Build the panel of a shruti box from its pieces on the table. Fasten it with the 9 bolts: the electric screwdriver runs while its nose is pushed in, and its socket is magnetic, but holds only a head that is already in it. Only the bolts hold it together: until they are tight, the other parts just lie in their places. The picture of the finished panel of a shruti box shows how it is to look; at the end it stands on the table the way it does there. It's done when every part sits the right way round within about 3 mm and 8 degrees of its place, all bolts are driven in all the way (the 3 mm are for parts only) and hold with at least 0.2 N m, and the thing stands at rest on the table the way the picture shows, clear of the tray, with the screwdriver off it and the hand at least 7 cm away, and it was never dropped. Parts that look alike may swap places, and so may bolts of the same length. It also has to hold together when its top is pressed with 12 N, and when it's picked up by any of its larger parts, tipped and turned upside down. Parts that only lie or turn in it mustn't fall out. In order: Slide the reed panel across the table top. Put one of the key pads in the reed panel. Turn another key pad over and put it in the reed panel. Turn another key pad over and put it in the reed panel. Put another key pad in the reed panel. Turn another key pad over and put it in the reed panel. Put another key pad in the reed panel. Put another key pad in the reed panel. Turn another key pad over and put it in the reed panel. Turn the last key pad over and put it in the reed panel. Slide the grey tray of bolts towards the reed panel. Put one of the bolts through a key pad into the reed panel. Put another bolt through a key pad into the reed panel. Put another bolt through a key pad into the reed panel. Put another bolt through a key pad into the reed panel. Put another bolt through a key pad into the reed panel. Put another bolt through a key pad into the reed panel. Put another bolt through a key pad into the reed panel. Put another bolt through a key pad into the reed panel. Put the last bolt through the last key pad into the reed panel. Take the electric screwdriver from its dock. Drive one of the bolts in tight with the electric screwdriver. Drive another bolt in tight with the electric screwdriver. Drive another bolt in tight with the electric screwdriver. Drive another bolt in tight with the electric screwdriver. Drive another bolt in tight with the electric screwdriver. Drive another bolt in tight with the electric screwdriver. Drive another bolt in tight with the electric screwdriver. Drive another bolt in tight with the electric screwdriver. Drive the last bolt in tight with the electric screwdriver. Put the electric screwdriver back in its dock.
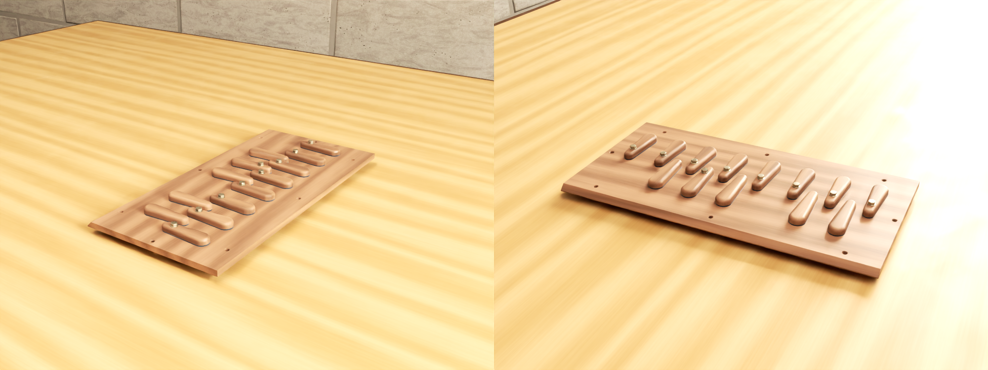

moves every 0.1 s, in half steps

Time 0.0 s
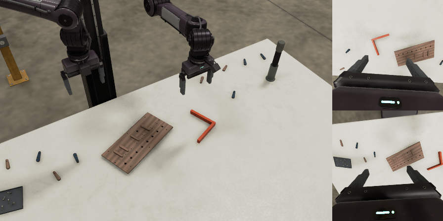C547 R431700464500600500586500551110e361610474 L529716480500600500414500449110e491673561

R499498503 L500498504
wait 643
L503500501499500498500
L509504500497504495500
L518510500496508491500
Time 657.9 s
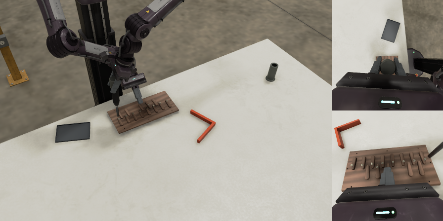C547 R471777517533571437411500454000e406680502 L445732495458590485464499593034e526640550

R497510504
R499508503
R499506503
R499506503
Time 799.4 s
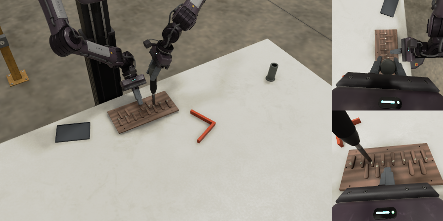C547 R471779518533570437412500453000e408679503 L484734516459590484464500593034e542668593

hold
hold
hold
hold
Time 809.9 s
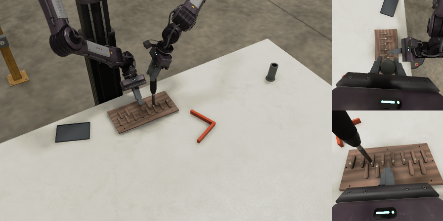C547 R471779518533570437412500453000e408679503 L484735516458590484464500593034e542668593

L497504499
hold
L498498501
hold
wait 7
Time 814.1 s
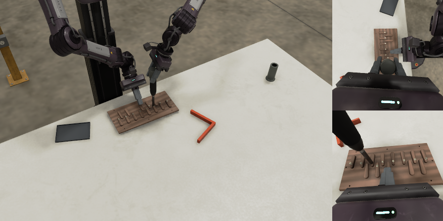C547 R471779518533570437412500453000e408679503 L483737516458590485464499593034e542669593

L499508498
hold
L495508503
L501508502
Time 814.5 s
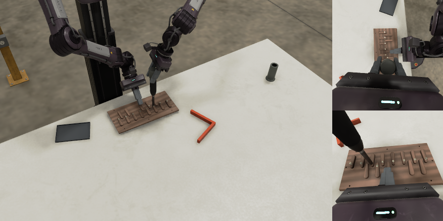C547 R471779518533570437412500453000e408679503 L483738516458590485464499593034e541669593

hold
hold
hold
hold
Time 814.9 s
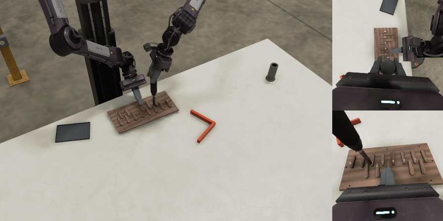C547 R471779518533570437412500453000e408679503 L484738515459590484464500593034e542669593

hold
hold
hold
hold
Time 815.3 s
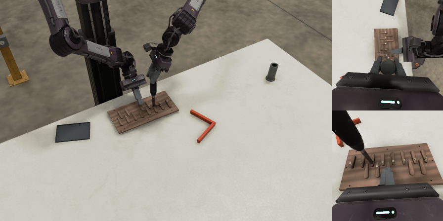C547 R471779518533570437412500453000e408679503 L483738515458590484464500593034e542669593

Le491514504
hold
hold
L498506501
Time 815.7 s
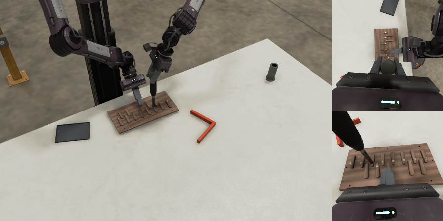C547 R471779518533570437412500453000e408679503 L483738515458590484464500593034e541671594

L498508501
hold
hold
L499508503
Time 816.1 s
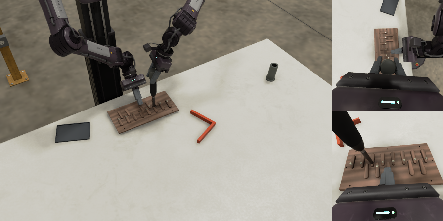C547 R471779518533570437412500453000e408679503 L483738515458590484464500593034e540671593

hold
hold
hold
L499508503
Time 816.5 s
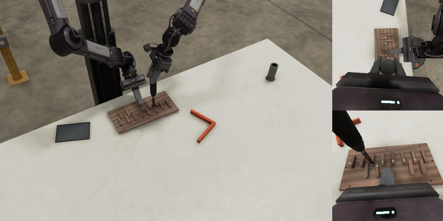C547 R471779518533570437412500453000e408679503 L483738515458589484464500593034e540671594

hold
L498508501
hold
L498510501
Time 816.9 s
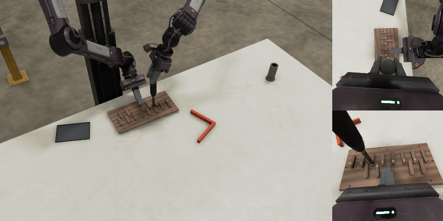C547 R471779518533570437412500453000e408679503 L483739515458590484464500593034e540671593

hold
L499508503
hold
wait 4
Le491516504
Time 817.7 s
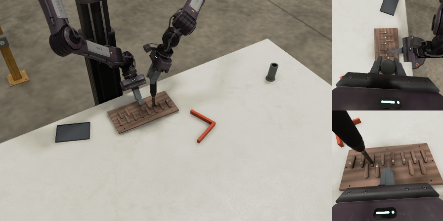C547 R471779518533570437412500453000e408679504 L483739515458590484464500593034e540671594

hold
hold
L499500503
L499492503e507488497
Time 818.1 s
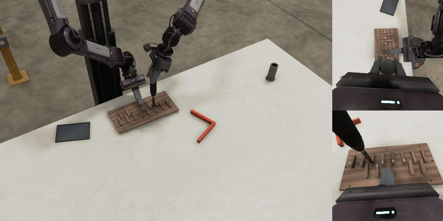C547 R471779518533570437412500453000e408680503 L483738515458590484464500593034e540673594

L498482501e514476493
L501474502e518470491
L516474510e523466502
L532488520
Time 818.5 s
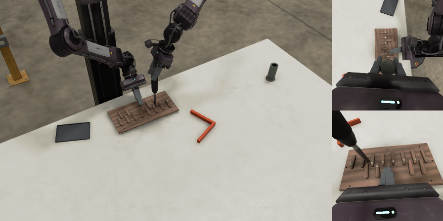C547 R471779518534570437412500453000e408680503 L486734517459590484464500593034e544667594

L535496521
L528500517
L515500508
L504498503
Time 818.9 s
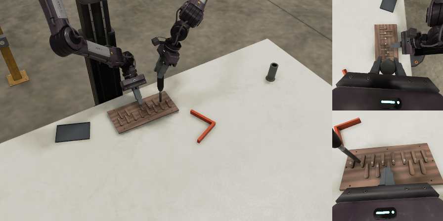C547 R471779518533570437412500453000e408680503 L491734520458589484464500593034e546664599

hold
hold
hold
hold
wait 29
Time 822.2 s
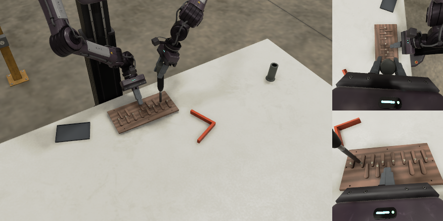C547 R471779518534570437412500453000e408680503 L491734520459590484464500593034e546664599

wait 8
L496498500
L495500498
L495502498
L496502500
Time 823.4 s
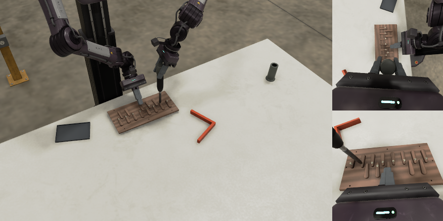C547 R471779518534570437412500453000e408680503 L491735519458590484464500593034e546665598

hold
L498498501
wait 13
L497498499
L498500501
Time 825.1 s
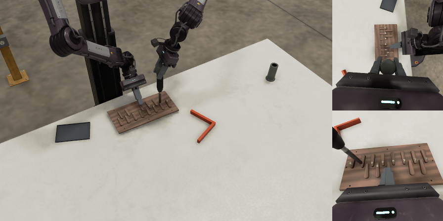C547 R471779518533570437412500453000e408680503 L491735519458590484464500593034e546665598

L498500501
L498500501
hold
hold
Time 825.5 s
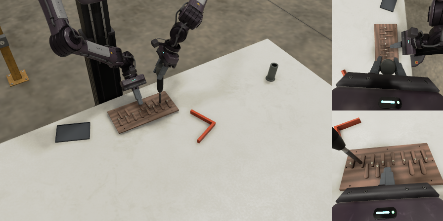C547 R471779518533570437412500453000e408680503 L491736519459590484464500593034e545665599

hold
hold
hold
hold
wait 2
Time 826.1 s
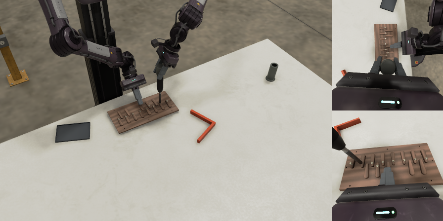C547 R471779518533570437412500453000e408680503 L491736519459590484464500593034e545665599

L500498500
hold
hold
hold
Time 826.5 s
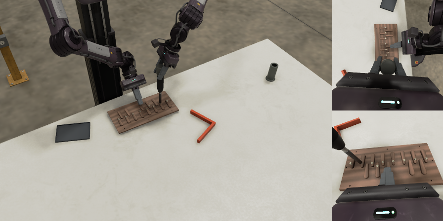C547 R471779518533570437412500453000e408680503 L491736519458590484464500593034e545665599

hold
hold
hold
hold
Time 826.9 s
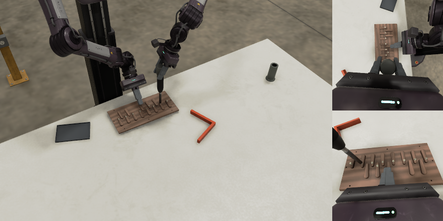C547 R471779518533570437412500453000e408680503 L491736519459590484464500593034e545665599

hold
L497504499
L496508500
L496510502
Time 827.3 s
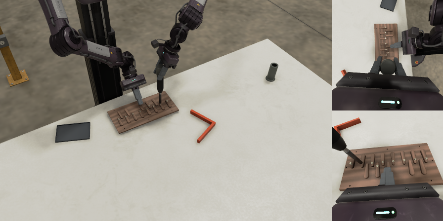C547 R471779518533570437412500453000e408680503 L491737519459590484464500593034e545665598

L498512501
hold
hold
hold
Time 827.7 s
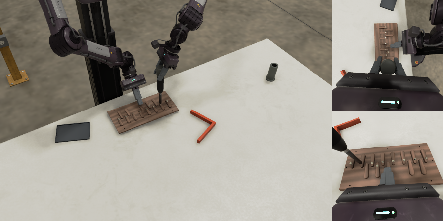C547 R471779518533570437412500453000e408680503 L491737519459590484464500593034e545666598

L496508502
hold
hold
L498508501
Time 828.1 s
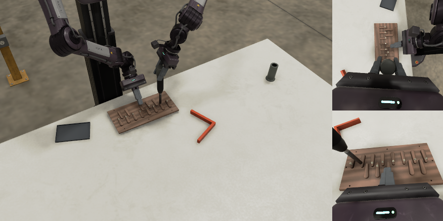C547 R471779518533570437412500453000e408680503 L491737519459590484464500593034e545666598

hold
hold
L496508502
hold
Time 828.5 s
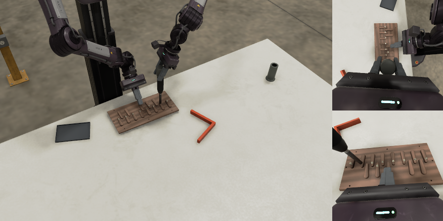C547 R471779518533570437412500453000e408680503 L491738519459590484464500593034e545666598

hold
hold
hold
Le489518505
